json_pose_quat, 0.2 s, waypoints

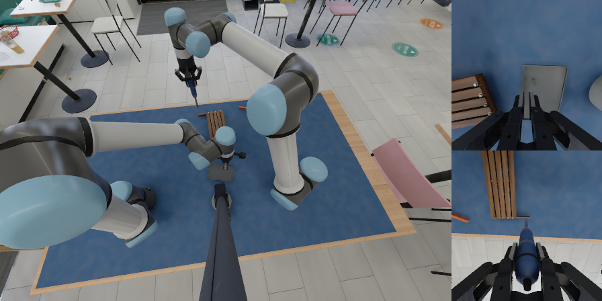R 585 86 280, 0 0 -100, -5 100 0, 30. L 194 -48 73, 0 0 -100, -99 17 0, 8. Camera -99 -8 843, 43 -6 -90, -13 -99 0
{"right": {"position": [0.585, 0.086, 0.280], "rotation": [0.001, 0.024, -1.000, 0.001], "gripper": 0.030}, "left": {"position": [0.194, -0.048, 0.073], "rotation": [0.002, 0.645, -0.764, 0.001], "gripper": 0.008}}

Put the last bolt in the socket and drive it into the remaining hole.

{"right": {"position": [0.585, 0.086, 0.281], "gripper": 0.000}, "left": {"position": [0.186, -0.043, 0.064], "rotation": [0.002, 0.701, -0.713, 0.002]}}
